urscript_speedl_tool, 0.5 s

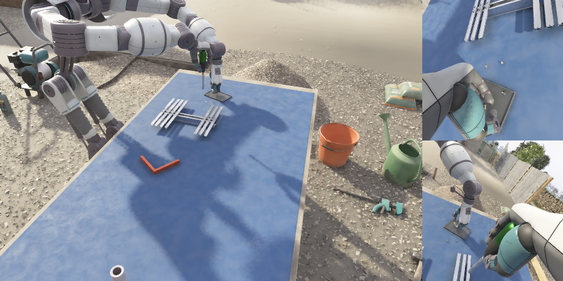R -32 640 1486, 14 98 15, 59 -20 78, 21, tips 21 36 153, 34 77 155, 8 77 154. L 28 941 1822, -11 93 34, -26 -35 90, 0, tips 24 -44 134, 27 -73 135, 9 -55 93. Base. Camera 968, 1 59 81, 100 -2 0

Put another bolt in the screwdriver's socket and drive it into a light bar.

speedl(in_tool([0.000, 0.000, 0.000, 0.00, 0.00, 0.00]), a=5) # right
rq_move(243) # right
set_thumb([0.000, 0.002, 0.000]) # right
set_index([0.000, 0.000, 0.000]) # right
set_middle([0.001, -0.002, 0.000]) # right
speedl(in_tool([-0.005, -0.018, -0.006, 0.13, -0.19, 1.11]), a=5) # left
rq_move(255) # left
set_thumb([0.000, 0.000, 0.000]) # left
set_index([0.000, 0.000, 0.000]) # left
set_middle([0.000, 0.000, 0.000]) # left
set_base([0.000, 0.000, 0.000])
